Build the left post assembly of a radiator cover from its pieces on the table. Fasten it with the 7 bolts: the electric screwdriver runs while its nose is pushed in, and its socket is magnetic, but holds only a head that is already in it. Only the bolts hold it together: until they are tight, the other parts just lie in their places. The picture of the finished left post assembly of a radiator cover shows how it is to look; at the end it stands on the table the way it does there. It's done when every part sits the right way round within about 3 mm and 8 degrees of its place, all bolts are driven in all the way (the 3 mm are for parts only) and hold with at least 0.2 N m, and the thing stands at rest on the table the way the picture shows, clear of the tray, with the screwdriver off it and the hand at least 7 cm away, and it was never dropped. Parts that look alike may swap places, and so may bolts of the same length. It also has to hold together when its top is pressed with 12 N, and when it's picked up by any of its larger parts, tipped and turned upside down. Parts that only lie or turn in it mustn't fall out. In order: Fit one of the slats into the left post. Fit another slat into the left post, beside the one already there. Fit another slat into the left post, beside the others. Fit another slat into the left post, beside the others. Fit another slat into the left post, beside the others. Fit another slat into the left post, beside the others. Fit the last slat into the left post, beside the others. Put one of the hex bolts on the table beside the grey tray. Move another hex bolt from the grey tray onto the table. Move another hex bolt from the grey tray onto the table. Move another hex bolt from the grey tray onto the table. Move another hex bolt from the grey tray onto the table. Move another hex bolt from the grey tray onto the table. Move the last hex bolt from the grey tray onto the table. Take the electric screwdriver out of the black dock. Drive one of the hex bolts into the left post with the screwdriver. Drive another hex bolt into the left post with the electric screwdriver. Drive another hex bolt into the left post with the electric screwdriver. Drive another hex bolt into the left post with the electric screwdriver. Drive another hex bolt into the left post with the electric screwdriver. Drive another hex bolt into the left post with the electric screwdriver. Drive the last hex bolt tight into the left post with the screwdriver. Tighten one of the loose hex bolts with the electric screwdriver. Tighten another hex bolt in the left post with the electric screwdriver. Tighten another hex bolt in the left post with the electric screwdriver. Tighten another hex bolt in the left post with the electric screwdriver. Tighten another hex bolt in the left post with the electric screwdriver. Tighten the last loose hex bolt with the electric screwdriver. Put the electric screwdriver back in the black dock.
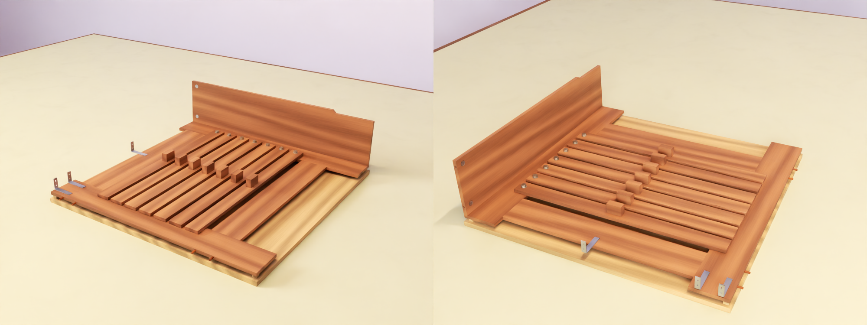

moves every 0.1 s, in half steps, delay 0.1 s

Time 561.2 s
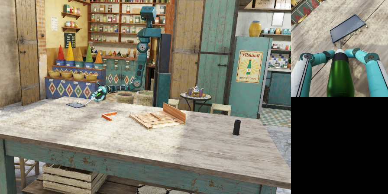C513 R392636795442544432486577562026t500480651i519511651m482511651e486606842

R499498498520484525500t501526485i465477472m534486477
R499498498513488519500t501526485i465477472m534486477
R497500499504496505500t501526485i465477472m534486477
R497498499496504495500t501526485i465477473m534486477
R497498499490508489500t501526485i466478473m534486477
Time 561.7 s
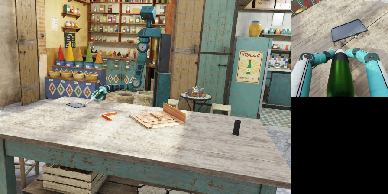C513 R392636795441545433473568568026t500480651i519511651m482511651e485606842

R499498498490506489500t501526485i465477472m534486477
R500498500t501526485i465477472m534486477
R503498503t501526485i465477472m534486477
R507496508t501526485i465477472m534486477
R511496513t501526485i465477472m534486477
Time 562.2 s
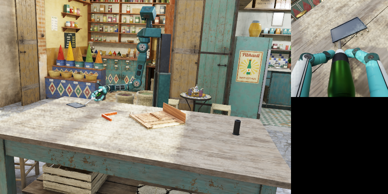C513 R392636796442544432479572566026t500480651i519511651m482511651e486606842

R515498518t501526485i465477472m534486477
R514498516t501526485i465477472m534486477
R511500513t501526485i465477472m534486477
R507500508t501526485i465477472m534486477
Rt501526485i465477472m534486477
